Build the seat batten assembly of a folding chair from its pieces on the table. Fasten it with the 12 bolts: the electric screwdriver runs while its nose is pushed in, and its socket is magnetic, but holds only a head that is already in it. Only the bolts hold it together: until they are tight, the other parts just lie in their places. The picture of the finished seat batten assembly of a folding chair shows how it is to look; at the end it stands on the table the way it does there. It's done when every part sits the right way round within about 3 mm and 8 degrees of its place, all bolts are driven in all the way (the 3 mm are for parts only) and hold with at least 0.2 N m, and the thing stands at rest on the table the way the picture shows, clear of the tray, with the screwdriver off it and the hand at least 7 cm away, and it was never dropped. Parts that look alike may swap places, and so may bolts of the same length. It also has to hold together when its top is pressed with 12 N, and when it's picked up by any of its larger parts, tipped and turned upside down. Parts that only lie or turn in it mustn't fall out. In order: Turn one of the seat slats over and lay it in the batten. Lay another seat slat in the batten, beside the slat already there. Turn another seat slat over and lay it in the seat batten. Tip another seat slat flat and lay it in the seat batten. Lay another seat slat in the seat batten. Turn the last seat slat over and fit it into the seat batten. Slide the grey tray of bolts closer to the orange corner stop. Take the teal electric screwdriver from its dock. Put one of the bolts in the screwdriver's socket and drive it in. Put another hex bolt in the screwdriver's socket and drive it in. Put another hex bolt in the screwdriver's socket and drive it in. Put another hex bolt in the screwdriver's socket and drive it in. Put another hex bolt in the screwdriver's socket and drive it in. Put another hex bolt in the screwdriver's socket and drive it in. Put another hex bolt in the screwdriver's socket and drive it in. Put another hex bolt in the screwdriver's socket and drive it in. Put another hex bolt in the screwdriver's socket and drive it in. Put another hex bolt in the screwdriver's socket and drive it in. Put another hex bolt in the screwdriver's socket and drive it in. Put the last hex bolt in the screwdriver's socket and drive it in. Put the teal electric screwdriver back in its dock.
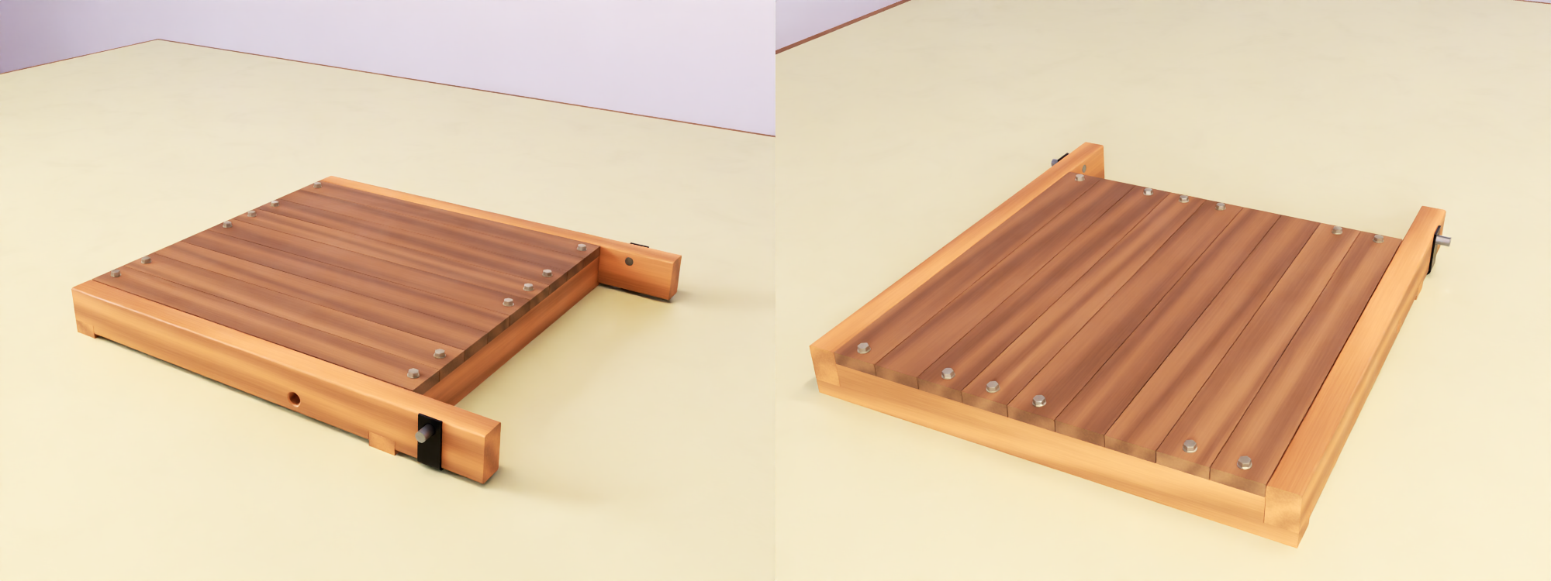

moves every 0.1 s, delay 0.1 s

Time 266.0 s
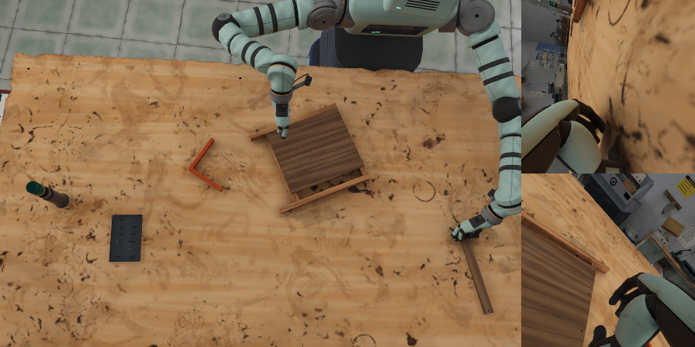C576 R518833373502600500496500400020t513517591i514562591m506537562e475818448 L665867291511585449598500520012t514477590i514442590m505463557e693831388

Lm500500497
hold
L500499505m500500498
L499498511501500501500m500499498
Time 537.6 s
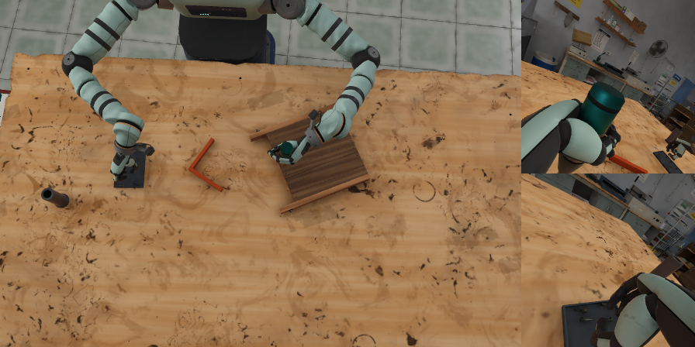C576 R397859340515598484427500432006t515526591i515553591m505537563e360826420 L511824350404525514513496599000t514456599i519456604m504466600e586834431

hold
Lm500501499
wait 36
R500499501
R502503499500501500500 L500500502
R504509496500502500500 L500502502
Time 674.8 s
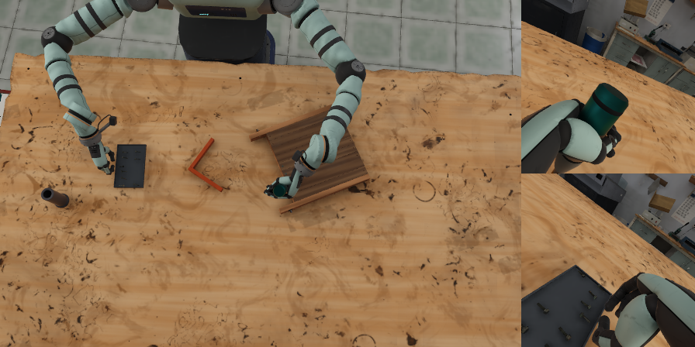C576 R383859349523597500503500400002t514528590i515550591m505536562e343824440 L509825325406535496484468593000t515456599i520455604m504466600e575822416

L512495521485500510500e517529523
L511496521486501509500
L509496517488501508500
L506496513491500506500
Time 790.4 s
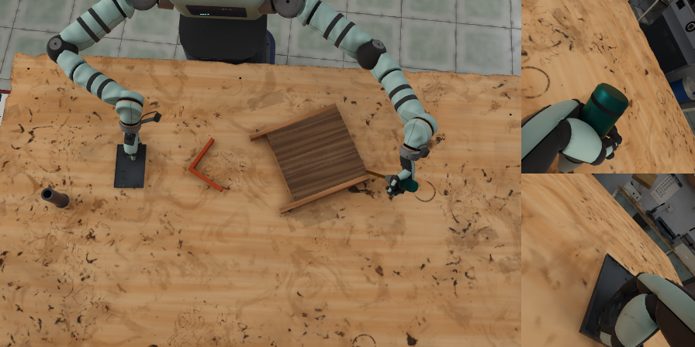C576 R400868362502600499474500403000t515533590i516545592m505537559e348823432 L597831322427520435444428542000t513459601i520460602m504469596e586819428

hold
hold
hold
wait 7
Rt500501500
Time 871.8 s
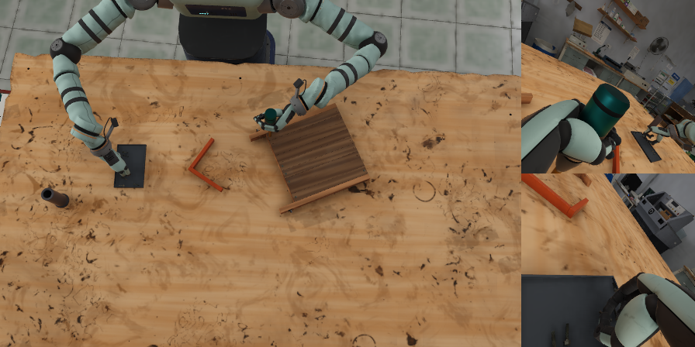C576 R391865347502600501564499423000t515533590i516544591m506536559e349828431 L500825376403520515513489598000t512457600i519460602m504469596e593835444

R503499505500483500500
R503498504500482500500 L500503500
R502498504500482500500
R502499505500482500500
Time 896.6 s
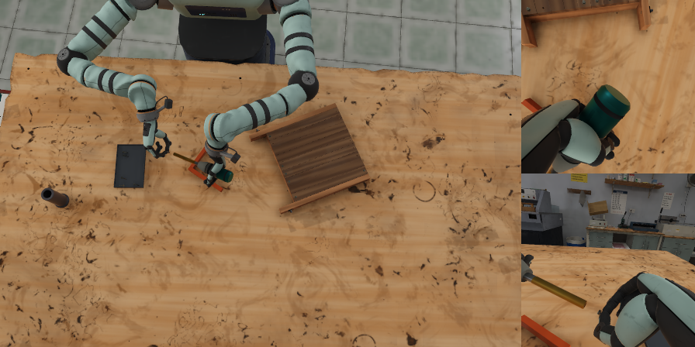C576 R431839353555575464451495413000t515533591i516543592m505536558e355826424 L464831327455539419475408469000t511457599i516460603m504469597e533808397

hold
R501498501
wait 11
Lt503484491
hold
hold
hold
Ri500499499
Rt500502499
hold
hold
Rt500501499
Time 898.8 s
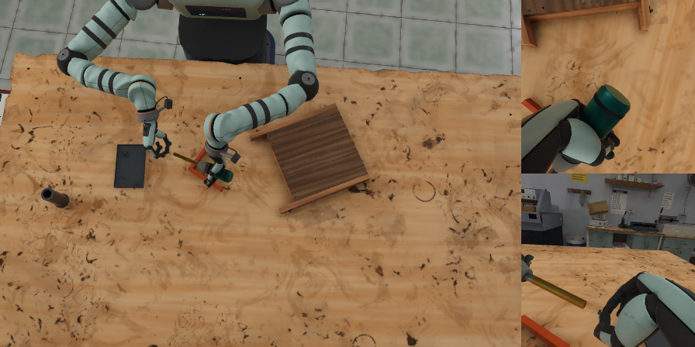C576 R431839353556575464451495413000t515534591i516544592m505536558e356826424 L464831327455539419475408469000t511457599i516460603m504469597e533808397

hold
hold
hold
hold
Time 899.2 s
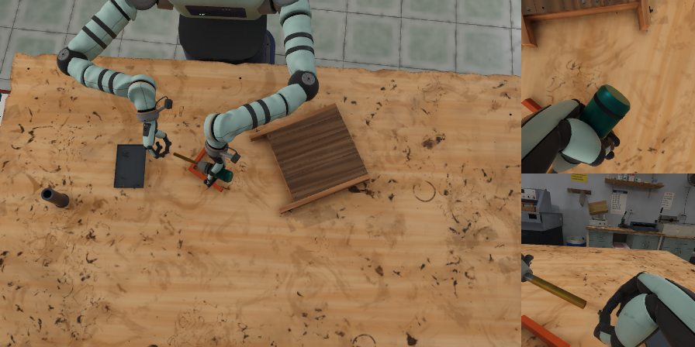C576 R431839353556575464451495413000t515533590i516544591m505536558e356826424 L464831327455539419475408470000t510457599i516460603m504469597e533808397

hold
hold
Lt502484492
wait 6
R501498501
R504496500499500498500
R508494499498500497500
R509494499498500498500
R508495499499500498500
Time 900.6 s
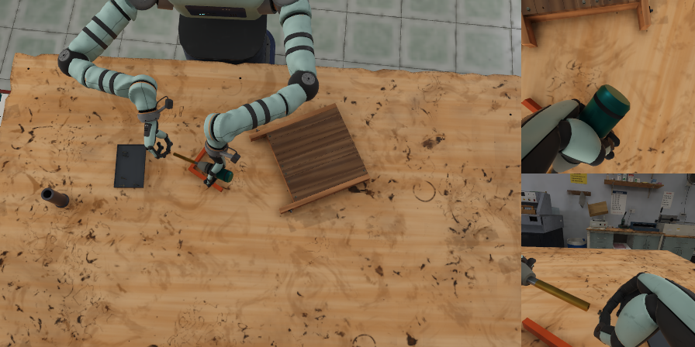C576 R433838352557573463450494413000t515533590i516544591m505536558e357827423 L464831327455539419475408469000t510457599i516460603m504469597e533808397

R505495500
R503496501
R502498501
R501499500
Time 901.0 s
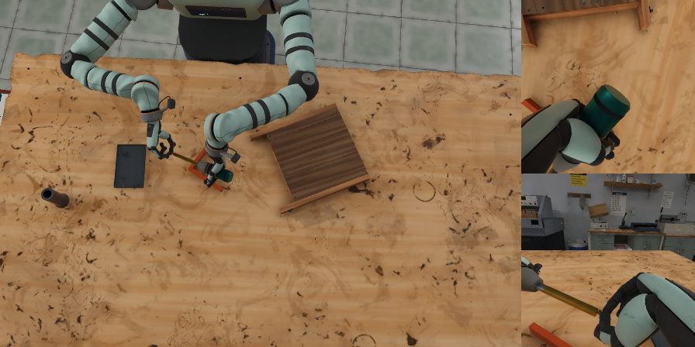C576 R435837352559572462450495413000t515533590i516544591m505536558e358827422 L464831327455539419475408470000t510457599i516460603m504469597e533808397

R501500500
hold
R501499501
R502500501 Lt501485491
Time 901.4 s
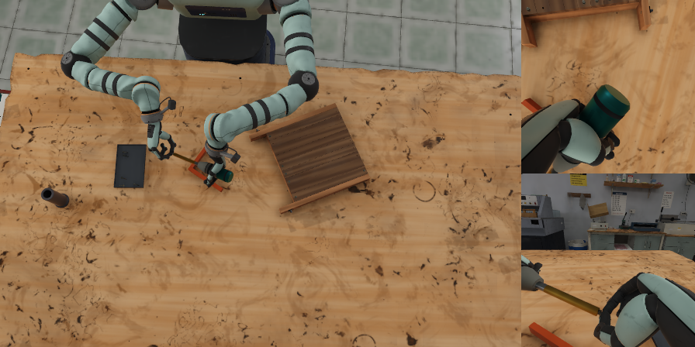C576 R435838351559572462450495413000t515533590i516544591m505536558e358828422 L464831327455539419475408469000t510457599i516460603m504469597e533808397

hold
R501499501 Lt501485492
R501499501
R501498501500500501500t499502499
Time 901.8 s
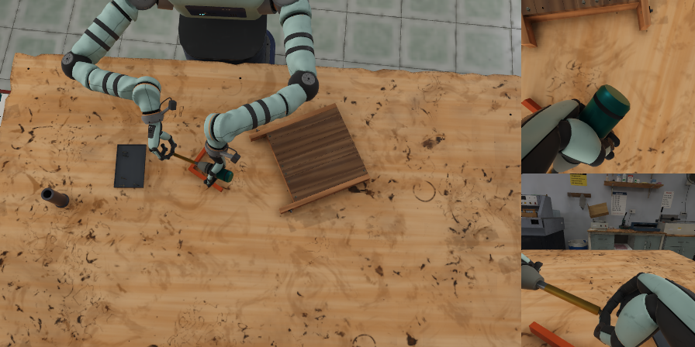C576 R435838351559572462450495413000t515533590i516544591m505536558e359828422 L464831327455539419475408470000t510457599i516460603m504469596e533808397

R501497501501500503500
R501497501502500505500
R501496501504500507500
R501495501504500508500
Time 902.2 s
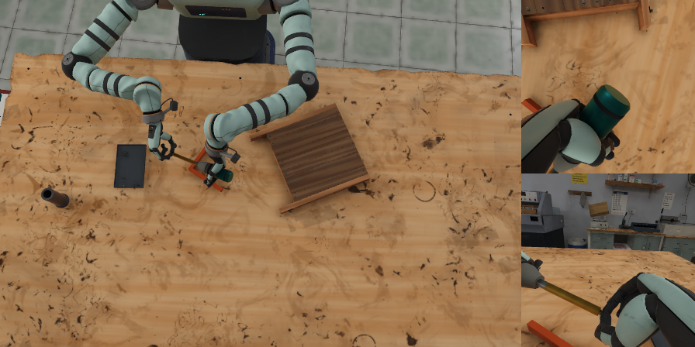C576 R435838351555576464451494413000t514533590i516544592m505536558e360826420 L464831327455539419475408470000t510457599i516460603m504469596e533808397

R501496501504501508500
R501496501504501508500t501502499
R501496501504500508500
R501495501504500508500
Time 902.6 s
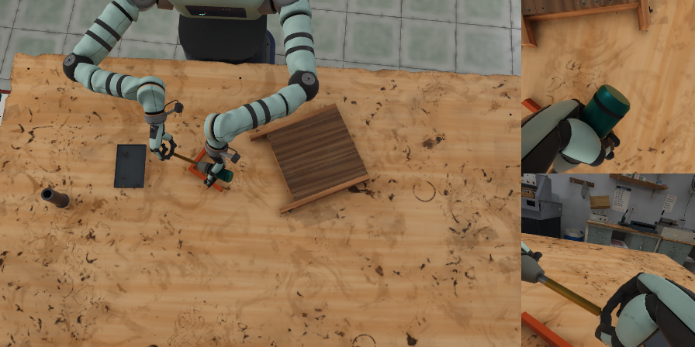C576 R435838351545584469451494413000t514534590i516544592m505536558e363821416 L464831327455539419475408470000t510457599i516460603m504469596e533808397

R502495501504501508500t501501499
R502496501504501507500
R502496501503500506500
R501498501502500505500
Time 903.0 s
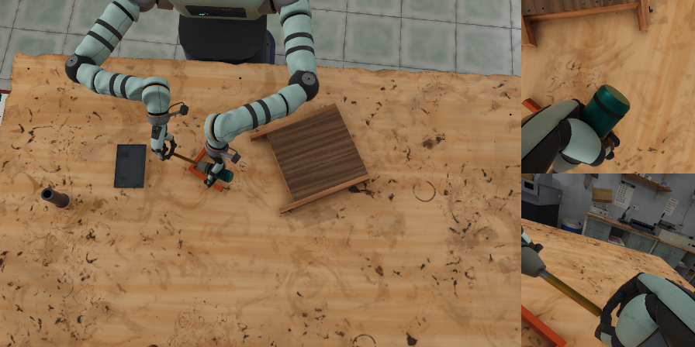C576 R435837351535590474451494413000t515533590i516544592m505536558e367817414 L464831327455539420475408469000t510457599i516460603m504469596e533808397

hold
hold
hold
Lt500484491
R499499503497500495500
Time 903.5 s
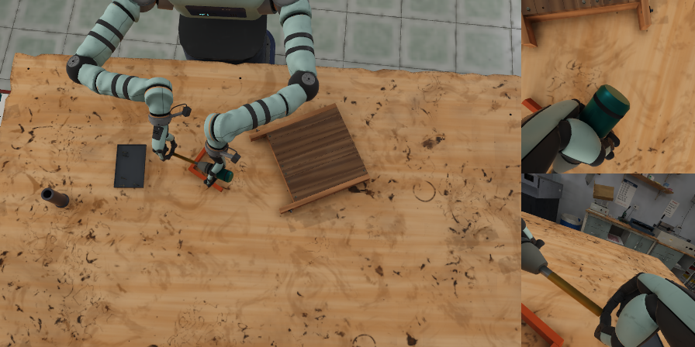C576 R435837351532592475451494413000t515533590i516544592m505536558e368817413 L464831327455539420475408469000t510457599i516460603m504469596e533808397

R497501504495500490500
R494502505494499489500 Lt500485492
R491502506494499490500
R491502506496499492500
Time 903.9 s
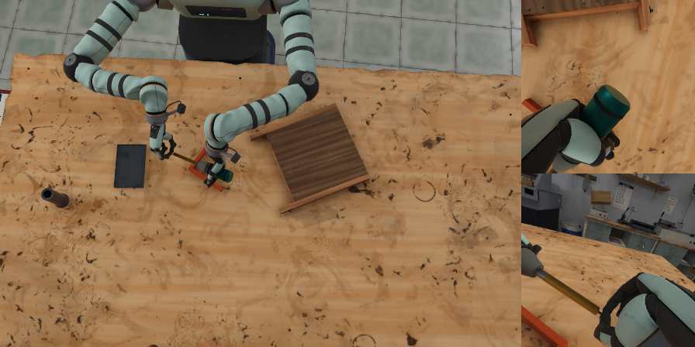C576 R433838352544584469451494413000t515533590i516544591m505536558e361822419 L464831327455539419475408469000t510457599i516460603m504469596e533808397

R492501505497500494500
R496499503498500496500t500501500i500498499
hold
hold
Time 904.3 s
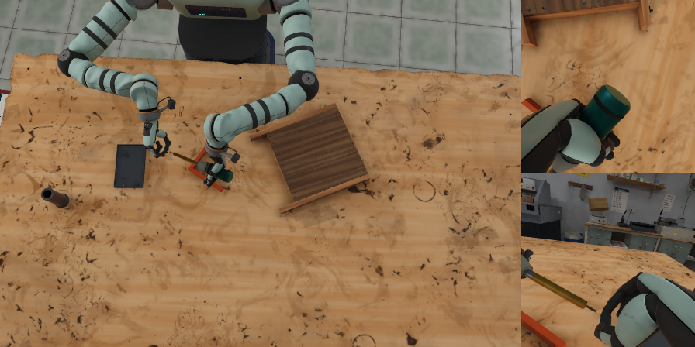C576 R431839353551579466451494413000t515534590i516543591m505536558e357824422 L464831327455539419475408470000t510457599i516460603m504469596e533808397

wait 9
Lt499485491
hold
Lt499485492
hold
hold
hold
hold
hold
hold
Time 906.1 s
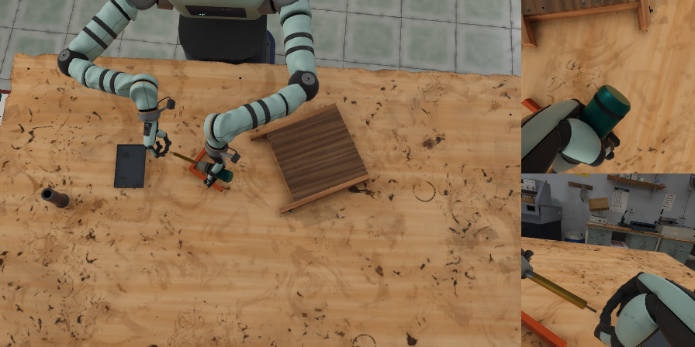C576 R431839353551579466451494413000t515534590i516543591m505536558e357824422 L464831327455539419475408470000t510457599i516460602m504469596e533808397

hold
hold
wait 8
Lt498485492
hold
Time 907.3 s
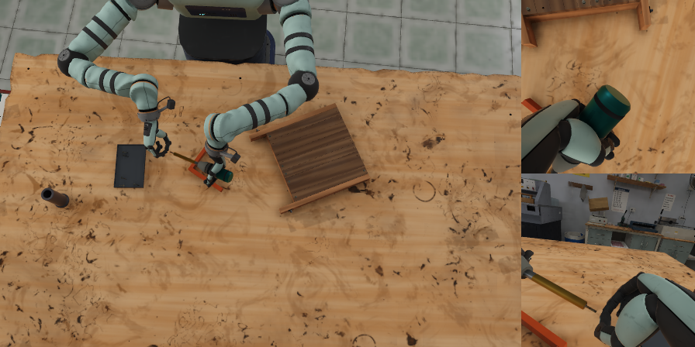C576 R431839353551579466451494413000t515534590i516543591m505536558e357824422 L464831327455539419475408470000t510457599i516460603m504469596e533808397

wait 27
Lt497485491
hold
Lt497485492
hold
hold
hold
hold
hold
hold
hold
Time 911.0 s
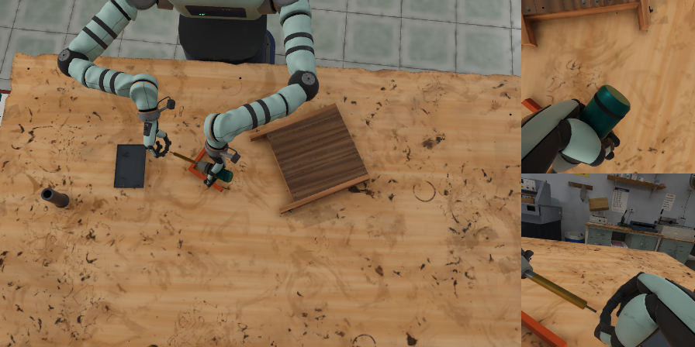C576 R431839353551579466451494413000t515534590i516543591m505536558e357824422 L464831327455539419475408470000t510457599i516460603m504469596e533808397

hold
R498499503 L503497501
R494500504 L507496499500501500500
R489501506500500501500 L510495499499503500500
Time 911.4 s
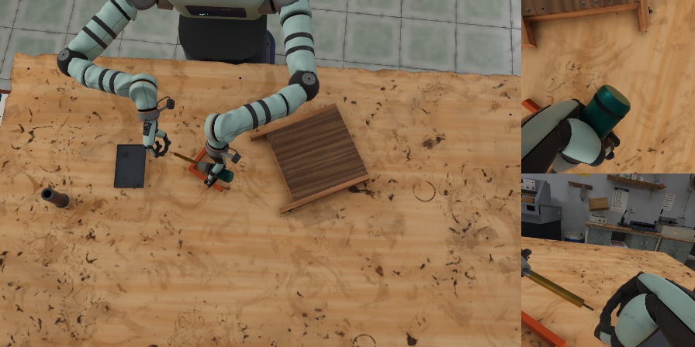C576 R429839354550579466451494413000t515534590i516543591m505536558e356824423 L465830326455539420475408470000t510457599i516460603m504469596e534808397

R484504508501499502500 L513494500498505499500
R478507508502497505500i500499500e484495516 L514494502497509498500
R475509507503495507500t500498500i500503500m500500502 L513495505496513497500
R473510506504494509500t500496500i499506500m500500503 L511496507494515497500
